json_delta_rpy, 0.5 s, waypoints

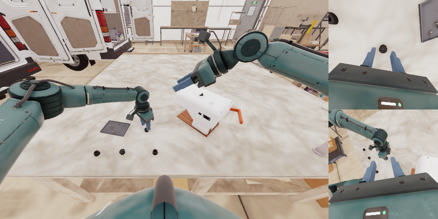R 474 -53 330, 28 72 -63, 93 -37 -1, 42. L 532 105 44, 0 0 -100, 74 67 0, 42. Base. Head 0 40. Camera 114 0 515, 77 0 -64, 0 -100 0

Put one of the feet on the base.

{"right": {"position": {"x": -0.1, "y": -0.1, "z": -0.1}}, "left": {"position": {"x": 0.4, "y": -0.4, "z": -25.1}, "rotation": {"roll": 0.0, "pitch": 0.0, "yaw": 0.5}}, "base": {"forward": 0.0, "left": -0.2, "turn_left": 0.0}}
